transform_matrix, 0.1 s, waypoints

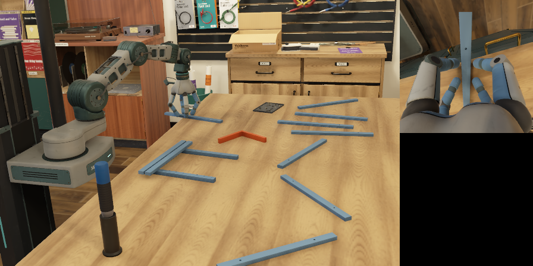R 273 647 783, 0 0 -100, 88 47 0, 48, tips 0 -34 157, 34 0 157, 0 33 158, -33 0 158. Base. Camera 1007 -1332 1400, -30 90 -32, 95 30 -5
matrix: -0.470 0.883 0.001 0.273 0.883 0.470 0.002 0.647 0.001 0.002 -1.000 0.783; gripper: 0.048; thumb: 0.000 -0.034 0.157; index: 0.034 0.000 0.157; middle: 0.000 0.033 0.158; ring: -0.033 0.000 0.158
base: 0.000 0.000 0.000

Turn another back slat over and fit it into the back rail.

matrix: -0.461 0.887 -0.003 0.265 0.887 0.461 0.001 0.649 0.002 -0.002 -1.000 0.785; gripper: 0.058; thumb: 0.000 -0.039 0.157; index: 0.039 0.000 0.158; middle: 0.000 0.038 0.158; ring: -0.038 0.000 0.157
